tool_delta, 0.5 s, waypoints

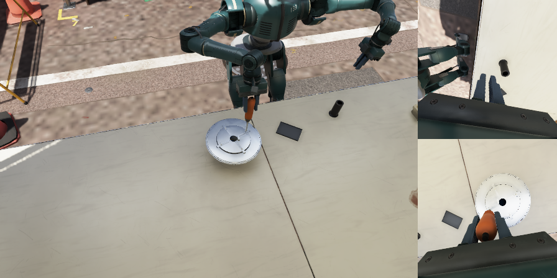R 170 876 751, 5 97 -26, -98 0 -22, 32. L 714 920 1056, -25 97 -6, 22 0 -98, 9. Base. Camera 1914, 0 83 56, 100 0 0

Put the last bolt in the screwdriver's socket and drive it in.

R499500504500500500468 L500500500500500500501
